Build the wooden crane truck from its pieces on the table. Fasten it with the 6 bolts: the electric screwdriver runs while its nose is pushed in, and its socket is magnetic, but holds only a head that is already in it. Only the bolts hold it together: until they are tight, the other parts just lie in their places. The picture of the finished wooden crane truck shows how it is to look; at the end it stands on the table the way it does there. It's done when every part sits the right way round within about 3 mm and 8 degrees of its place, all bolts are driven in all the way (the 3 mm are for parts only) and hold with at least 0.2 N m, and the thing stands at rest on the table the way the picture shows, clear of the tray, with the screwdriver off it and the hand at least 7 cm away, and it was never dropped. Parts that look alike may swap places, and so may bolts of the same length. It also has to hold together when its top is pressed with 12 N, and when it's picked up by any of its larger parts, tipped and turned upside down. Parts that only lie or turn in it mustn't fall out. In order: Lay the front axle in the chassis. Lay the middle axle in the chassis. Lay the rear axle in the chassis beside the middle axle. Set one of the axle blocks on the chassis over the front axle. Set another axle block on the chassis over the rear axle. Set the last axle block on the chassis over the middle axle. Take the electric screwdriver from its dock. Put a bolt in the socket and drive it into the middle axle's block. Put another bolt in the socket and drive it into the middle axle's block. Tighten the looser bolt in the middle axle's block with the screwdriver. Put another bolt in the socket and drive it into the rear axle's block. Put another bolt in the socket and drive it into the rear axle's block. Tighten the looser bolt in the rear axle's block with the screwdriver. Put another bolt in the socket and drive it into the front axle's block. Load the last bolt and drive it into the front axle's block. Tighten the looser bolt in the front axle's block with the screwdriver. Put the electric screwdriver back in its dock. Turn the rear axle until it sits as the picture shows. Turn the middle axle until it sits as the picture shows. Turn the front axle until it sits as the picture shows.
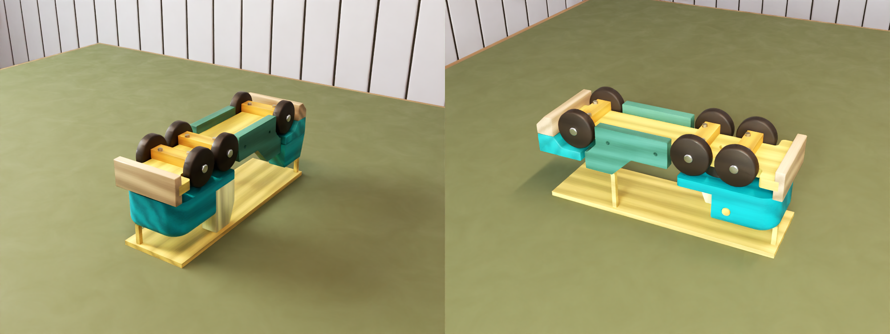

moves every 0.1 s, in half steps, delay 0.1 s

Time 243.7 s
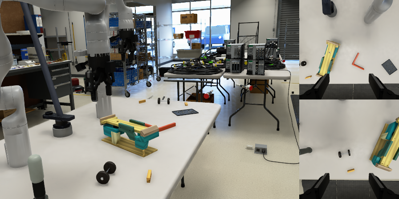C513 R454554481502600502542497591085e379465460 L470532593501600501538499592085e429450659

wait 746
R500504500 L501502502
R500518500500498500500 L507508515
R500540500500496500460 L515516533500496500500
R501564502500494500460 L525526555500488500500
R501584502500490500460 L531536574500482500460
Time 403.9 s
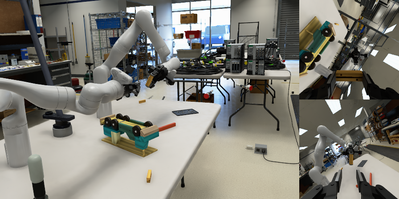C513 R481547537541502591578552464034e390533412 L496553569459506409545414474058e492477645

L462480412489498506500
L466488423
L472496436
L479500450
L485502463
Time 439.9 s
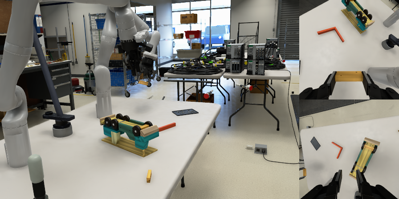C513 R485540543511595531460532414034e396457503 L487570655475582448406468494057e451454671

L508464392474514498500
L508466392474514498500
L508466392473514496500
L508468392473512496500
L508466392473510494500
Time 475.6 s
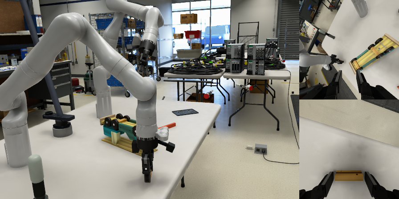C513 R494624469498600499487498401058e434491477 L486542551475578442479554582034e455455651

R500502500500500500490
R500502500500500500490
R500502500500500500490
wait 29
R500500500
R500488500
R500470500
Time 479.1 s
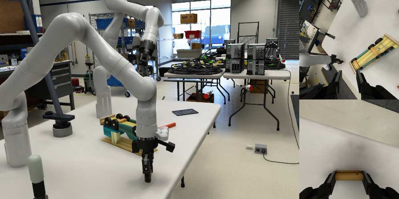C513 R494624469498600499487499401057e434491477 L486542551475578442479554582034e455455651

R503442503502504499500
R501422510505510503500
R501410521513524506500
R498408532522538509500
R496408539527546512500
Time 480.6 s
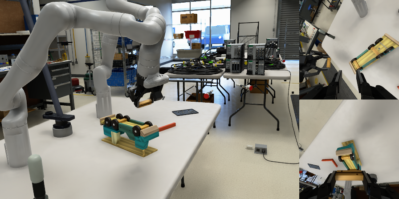C513 R492561503484580557407507463057e427483478 L486542551475578442479554582034e455455651

R495440565520532533500
R494442570520532533500
R493448572520530535500
R492452577521528537500
R488464584518524536500
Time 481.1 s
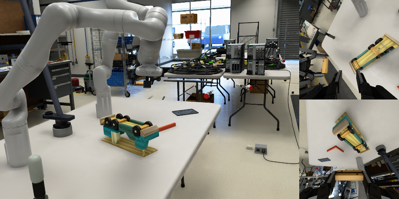C513 R490547519481565573402484488057e428483479 L486542551475578442479554582034e455455651

R485482592515522533500
R485502585511516521500
R486522570
R488530553
R490528539
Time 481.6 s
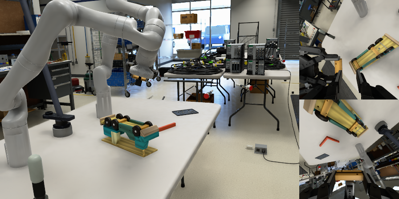C513 R486547542479553582406465499057e426479486 L486542551475578442479554582034e455455651

R493518523
R497508509
hold
hold
hold
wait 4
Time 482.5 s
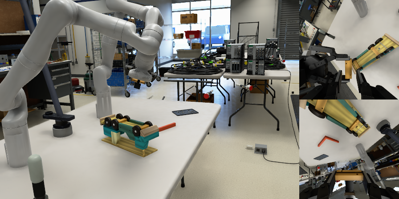C513 R485550545479554582406465499057e426478487 L486542551475578442479554582034e455455651

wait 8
L499502498
L496512489
L493524479500498500500
L492528477e505504484
L494522483
L497512491
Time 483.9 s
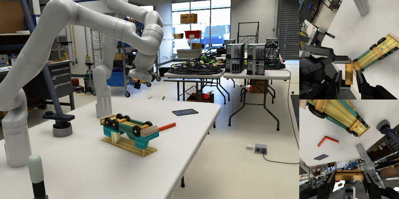C513 R485550545479554582406465499057e426478487 L484547546475578442478554581034e457456648

hold
hold
L500500500500500500466
hold
hold
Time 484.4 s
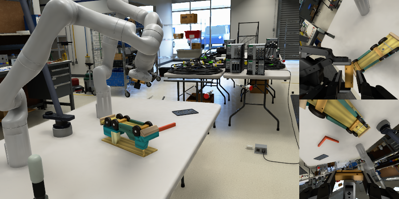C513 R485550545479554582406465499057e426478487 L484547546475578442478554581019e457456648

hold
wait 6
R500500500500500500519
hold
hold
hold
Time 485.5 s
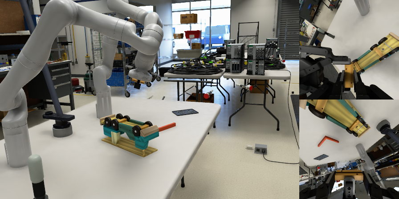C513 R485550545479554582406465499078e426478487 L484547546475578442478554581018e457456648

hold
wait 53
R500498500
R503492491 L503490508
R506482475 L508476518
R507476459 L505472528502498499500
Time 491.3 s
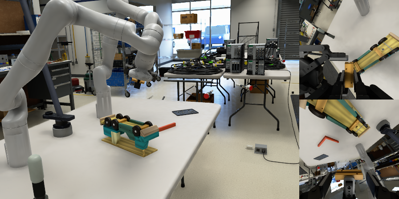C513 R485549544479554582406465499076e426478487 L484547546475578442478554582018e456456648

R506474454 L492484532504496501500
R495478442499496496500 L472508530513492502500
R481488426495494491484 L457528529524484502500
R470496417491490486500 L447544524530480502500e456490489
R465500421489486480500 L449548519530478501500e453492480
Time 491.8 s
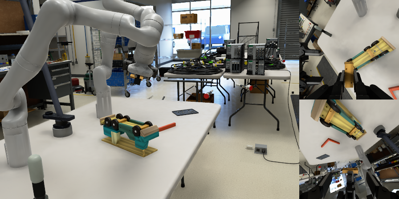C513 R484543527480557580405470497076e423478481 L478547555479584450470543585018e446453651

R464502424489484479500 L453552516530478501500
R464502426487484479500 L450550515530476501500e466498474
R463502428487484479500 L453548512527476499500e464498470
R464504430487484479500 L455548511527478497500e468500469
R464506430485484482500 L458550512526478495500e473502465
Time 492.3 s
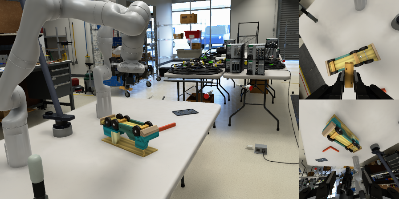C513 R474544507482569570402488486060e413472477 L466561559487594470451520585018e437452643

R464504432486482484500 L459550510526478495500e472504461
R463504428485482482500 L459552510523478494500e469508453
R460508425485480482500 L459556510525476494500e464512443
R459508421483478480500 L461560509525476492500
R454512414483476480500 L463568508523478492500
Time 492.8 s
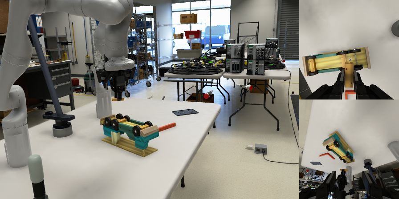C513 R465546487484580558405503470060e403467475 L456575562496599491434504575018e429455630

R450510407480474479500 L468570506517482494500
R448512403479474482500 L484556503509490497500
R449510405479472482500 L496536499
R446512404479472482500 L499518498
R446512404480472484500
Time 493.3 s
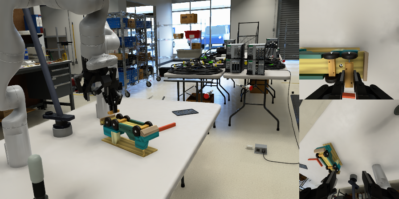C513 R453548465488590541415512449060e394463474 L451589563500600501426499568018e428458620

R447514406478470486500
R447516406478470486500
R447518406477470487500
R446520404477470489500
R450520407478470491500
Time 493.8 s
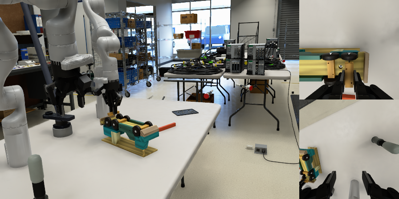C513 R439552439493598521434511426060e384460474 L451589563500600501427499568018e428459620

R448522408478470491500
R451524411478472492500
R453528419482478496500
R464532438489488498500
R478536459495496497500
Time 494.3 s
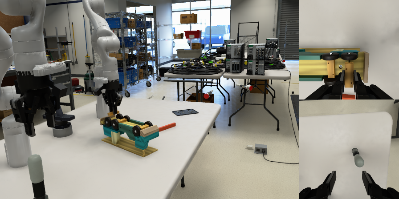C513 R424560414497600500457499410060e376459472 L451589563500600501427499568018e428458620

R489536480497498499500
R497532492
R502518499
hold
hold
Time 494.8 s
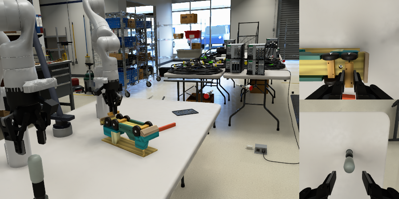C513 R422567410498600499458498409060e376460469 L451589563500600501427499568018e428459620

R500498500
hold
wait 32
L500502500
L499504498500498500500
L498506501
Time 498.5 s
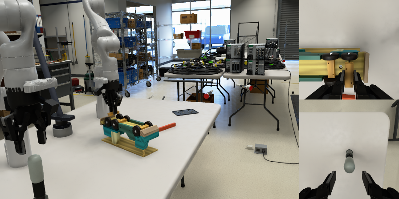C513 R422567410498600499458498409060e376460469 L451590562500600501426499567018e428459619

L500506500
L500508500
L500508500
L500510500
L500510500
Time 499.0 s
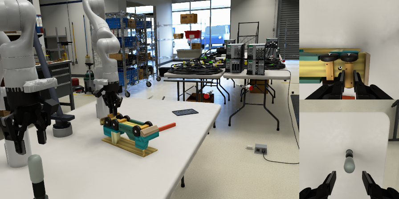C513 R422567410498600499458498409060e376460469 L451592562500600501426499567018e428459618

L500512500
L500512500
L500512500e496504489
L502510499
L500510500
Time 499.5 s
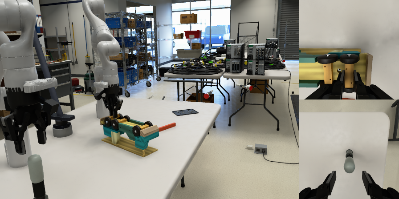C513 R422567410498600499458498409060e376460469 L451595562500600501426499567018e428460616

L501510502
L500508500
L500506500
L500504500
hold
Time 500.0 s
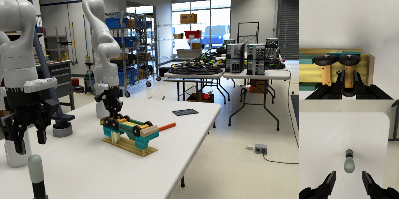C513 R422567410498600499458498409060e376460469 L451597563500600501426499567018e428461615

L500502500
L500502500
L500502500
hold
hold
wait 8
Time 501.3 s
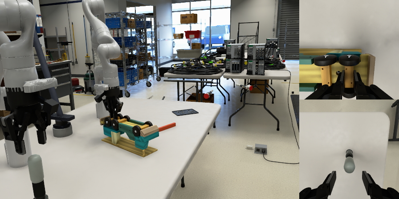C513 R422567410498600499458498409060e376460469 L451597563500600501426499567018e428461614

hold
hold
hold
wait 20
L500500500500502500515
L500500500500502500508
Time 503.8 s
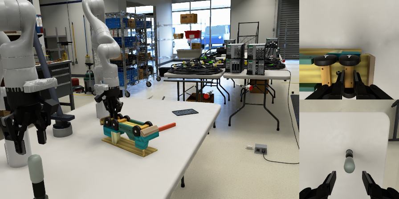C513 R422567410498600499458498409060e376460469 L451597563500600501426499568018e428461614

hold
hold
hold
hold
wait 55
R500510500
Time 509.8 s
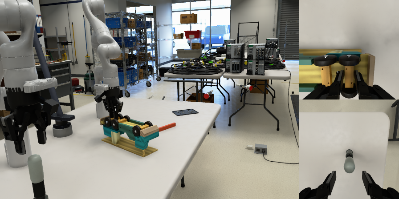C513 R422567410498600499458498409060e376460469 L451597563500600501427499568026e428461614

R499524498
R499538498
R500542500
R500544500
R500542500
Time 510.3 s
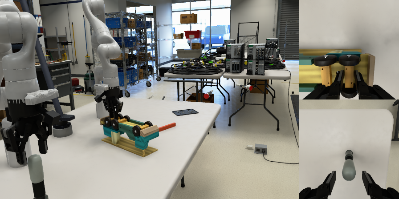C513 R422576410498600499458498409060e378461466 L451597563500600501427499568026e428461614

R500540500
R501540502
R500536500
R498530501
R500518500
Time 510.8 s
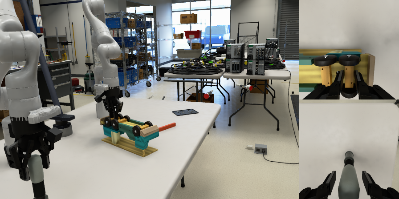C513 R422586410498600499458498409060e380464463 L451597563500600501427499568026e428461614

hold
R500500500
R500500500500500500460
R500500500500500500460
R500500500500500500460
R500500500500500500460
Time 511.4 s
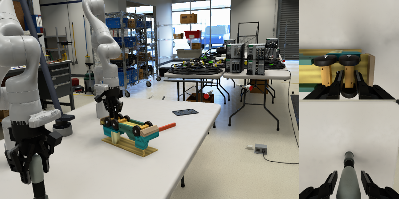C513 R422587410498600499458498409035e380464462 L451597563500600501427499568026e428461614

R500500500500500500490
R500500500500500500490
R500500500500500500490
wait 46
L500492500
L500474500
L503460501
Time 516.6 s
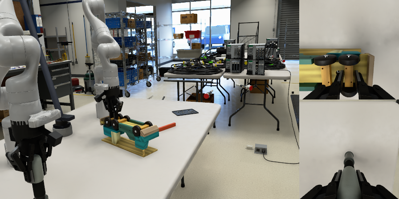C513 R422587410498600499458498409035e380464462 L451595563500600501427499568026e428460616

L507460508
L520468523503498501500
L543476545503494501500
L562486564503490501484
L568494576504486501500
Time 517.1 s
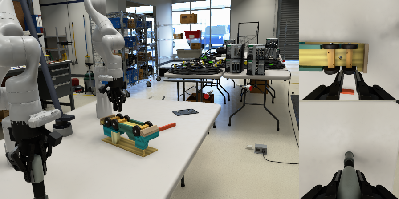C513 R422587410498600499458498409035e380464462 L459587571499600502424498565026e431457625

L572498581506484500500e515494520
L574500583508482499500
L576502582508482499500
L574506583506482500500
L576508582506482498500
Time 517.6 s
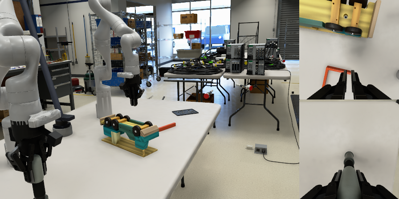C513 R422587410498600499458498409035e380464462 L479588593498600507415495552010e436456630

L576508580508482497500
L576510582508482499500e532510487
L576512582508482497500
L577512584508482497500
L577512584508482497500
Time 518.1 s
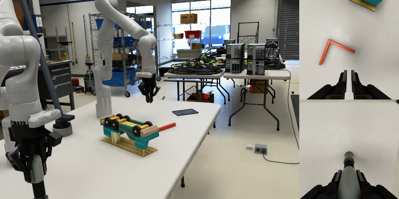C513 R422587410498600499458498409035e380464462 L499590615498599513407493537010e446458628

L577512584508482497500
L576514582508482497500
L576512582507482496500e556522490
L574512583507482496500
L574514581507482496500
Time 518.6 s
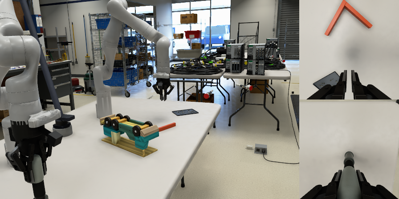C513 R422587410498600499458498409035e380464462 L520594637497598519402493520010e461463626

L576516582505482496500
L576518580505482496500e568536500
L576518582507482496500
L573522579507484496500
L574522581507484496500
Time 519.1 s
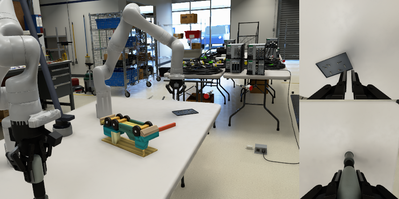C513 R422587410498600499458498409035e380464462 L538598657497597524400495505010e476471626

L573526579507484496500
L572528577506486494500
L564532569504490494500e561548519
L549534551503494497500
L530536532
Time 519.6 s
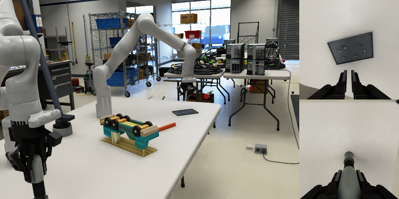C513 R422587410498600499458498409035e380464462 L557607677496596528400498492010e498486633

L515536514
L505528503499500498500
L499516496
hold
hold
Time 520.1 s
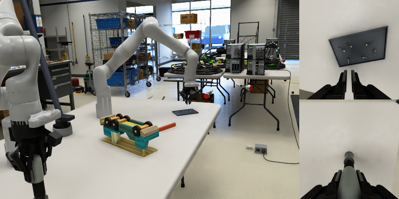C513 R422587410498600499458498409035e380464462 L559613679497596528400499491010e501490634

L500498500
hold
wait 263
L500502500
L502514499
L502528499500502500500
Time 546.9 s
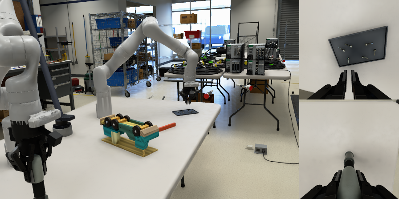C513 R422587410498600499458498409035e380464462 L559613679497596528400499491010e501490634

L502536499500504500500
L502534499
L502530499500502500500
L500526500
L501516502
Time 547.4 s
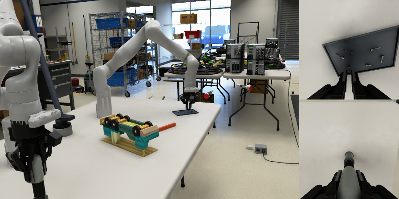C513 R422587410498600499458498409035e380464462 L559622679497596528400499493010e504494634

L500506500
hold
hold
L500502500500500500490
hold
hold
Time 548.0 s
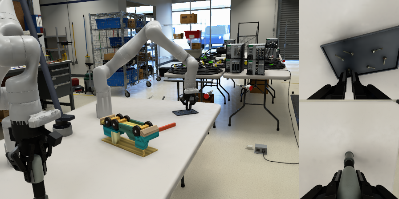C513 R422587410498600499458498409035e380464462 L560623679497596528400499493009e505495634

hold
hold
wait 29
L500500500
R500486500 L500490500
R500468500 L500472500
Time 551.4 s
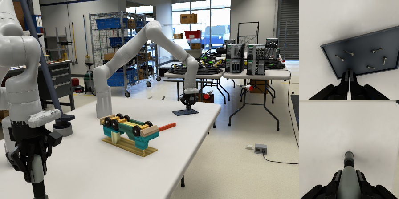C513 R422587410498600499458498409035e380464463 L559623679497596528400499493002e505495634

R501446497e482488517 L496456493e478476492
R501434497 L488454483498500501500
R500428500 L472458461493502504500
R500426500 L460454444485504507500
R500430500 L448454429478506510500
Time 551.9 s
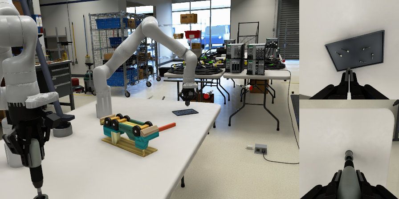C513 R422572410498600499458498409035e376460468 L555612673496597525400497495002e497485634

R500432500 L443456424473508513500e461452528
R504440513 L440458423469508515500
R512448530502500499500 L441460421467508513500
R521454556508500497500 L442462421467508513500e470468531
R526452576513500496500 L441462419467508513500
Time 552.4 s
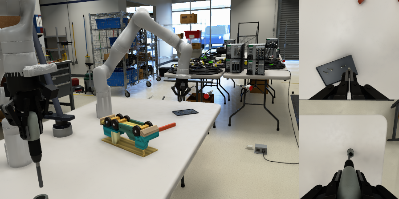C513 R423557413498600499458499409035e375458473 L541601655488599503401488503002e488475640

R531452591518500492500 L438464417466508512500
R532456595520500491500 L438466417465508510500
R533460599522500490500 L440466417465508510500
R536462600522500490500 L441466419467506509500e479484518
R534464600521500493500 L441464419467506509500
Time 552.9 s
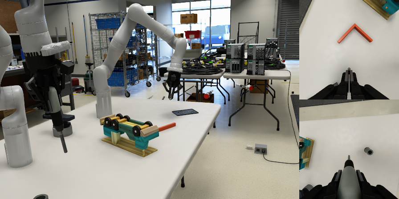C513 R432544439506598517459518411035e371454483 L524590630477593473403481517002e479467648

R534466600521500493500 L438466417465508508500
R534468600520500491500 L440466417465508508500
R531468599522500490500 L440468417464506506500
R532470601522500490500 L438468417464506506500
R532470601522500490500 L441468419466504505500
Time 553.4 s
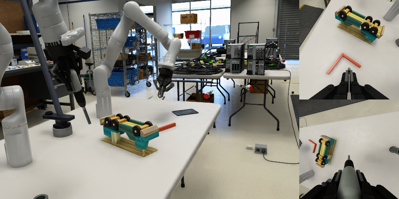C513 R441535466513593534461537416035e368452490 L507581608469580448406482529002e474463652

R533472605520500491500 L441470419466504505500e497498503
R533474605520500491500 L441470419463504504500
R535476602520500491500 L440472417463504504500
R534476600522500490500 L442472416465502503500
R535476602522500490500 L442474416465502503500
